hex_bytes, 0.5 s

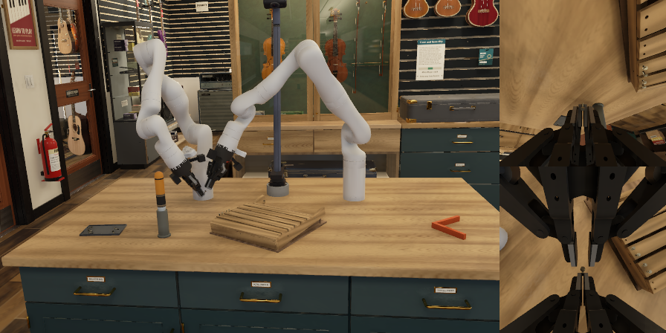R -213 511 1694, 47 85 24, 45 0 -89, 2. L -170 485 1716, -45 87 -22, 46 0 -89, 14. Camera 633, -1 24 97, 100 4 0

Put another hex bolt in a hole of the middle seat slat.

800800800800800800FFF8178008BB800800800D5C
